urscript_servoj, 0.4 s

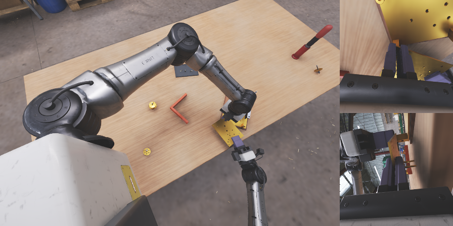R joints 38 23 -68 69 -22 40 -28, 533 11 40, 17 98 0, 0 0 -100, 3. L joints 82 25 -112 83 86 -64 -101, 557 126 55, 0 0 -100, 31 -95 0, 7. Torso joints 335. Base. Head 62 68. Camera 187 50 699, 17 33 -93, 88 -47 0
servoj([0.6604, 0.3965, -1.1783, 1.2071, -0.3765, 0.6959, -0.4947]) # right
rq_move(247) # right
servoj([1.4355, 0.4312, -1.9601, 1.4482, 1.4926, -1.1162, -1.7643]) # left
rq_move(236) # left
set_torso([0.335])
set_base([0.000, 0.000, 0.0000])
set_head([1.0855, 1.1869])

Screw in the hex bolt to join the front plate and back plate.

servoj([0.6594, 0.3962, -1.1764, 1.2091, -0.3751, 0.6945, -0.4951]) # right
rq_move(254) # right
servoj([1.4513, 0.4284, -1.9787, 1.4526, 1.5065, -1.1065, -2.0473]) # left
rq_move(222) # left
set_torso([0.334])
